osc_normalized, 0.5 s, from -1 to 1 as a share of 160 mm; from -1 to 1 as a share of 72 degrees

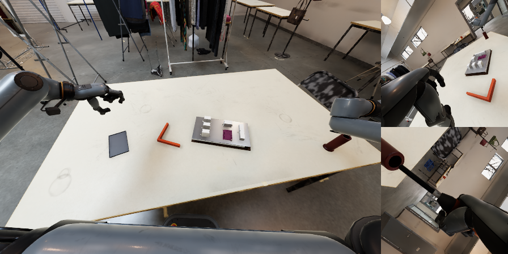R 463 -771 262, -62 -79 -3, 79 -62 -2, 0, tips 38 58 105, 24 37 69, 6 36 69, -13 33 63. L 521 331 244, 22 -26 -94, -61 72 -34, 27, tips 17 -16 108, 27 -77 109, 6 -44 75, -13 -41 66. Base. Camera 127 2 599, 64 2 -77, 4 -100 0

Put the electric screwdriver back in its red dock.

[0.007, -0.016, -0.101, -0.003, -0.003, 0.000, 1.00, 0.000, 0.000, 0.000, 0.000, 0.000, 0.000, 0.000, 0.000, 0.000, 0.000, 0.000, 0.000, 0.000, 0.000, 0.000, 0.000, 0.000, 0.000, 0.42, 0.000, 0.000, 0.000, 0.000, 0.000, 0.000, 0.000, 0.000, 0.000, 0.000, 0.000, 0.000, 0.000, 0.000, 0.000]
